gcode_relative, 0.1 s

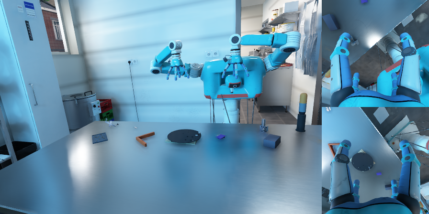R 316 -367 351, 0 0 -100, -2 100 0, 126, tips 0 -73 123, 72 0 123, 0 72 123, -72 0 123. L 334 3 341, 0 0 -100, 2 -100 0, 126, tips 0 73 123, 73 0 123, 0 -73 123, -73 0 123. Base. Camera 1605 -99 483, -92 -29 -24, -28 96 -9

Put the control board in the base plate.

T1 G91 G1 X7.7 Y8.1 Z0.2 A-0.1 B-0.2 C1.4 S126.1
T2 G91 G1 X-0.4 Y7.9 Z-0.3 A0.0 B0.0 C1.3 S126.1
M100 (base) -7.5 -1.7 2.0
